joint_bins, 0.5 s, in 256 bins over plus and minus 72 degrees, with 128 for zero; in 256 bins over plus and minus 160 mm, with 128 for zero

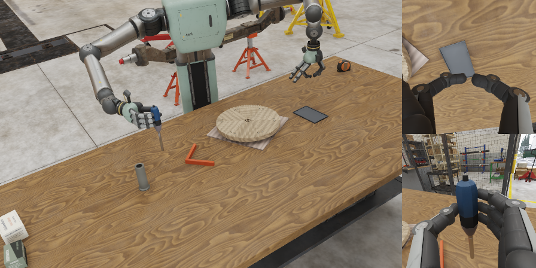R joints 67 69 -90 84 19 29 173, 718 -327 1058, 73 68 -1, 68 -73 1, 24, tips 0 -23 145, 23 19 147, 0 19 146, -23 19 146. L joints 122 80 -125 108 -84 4 27, 424 480 933, 0 0 -100, 0 100 0, 7, tips 0 13 129, 23 -102 129, 0 -11 130, -23 -102 129. Torso joints 724. Base. Camera 2068 -370 1801, -83 13 -53, 22 97 -11

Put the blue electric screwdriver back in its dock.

128 129 128 130 127 127 127 19 128 128 128 128 128 128 128 128 128 128 128 128 128 129 128 128 128 128 127 14 128 128 128 128 128 128 128 128 128 128 128 128 128 158 62 125
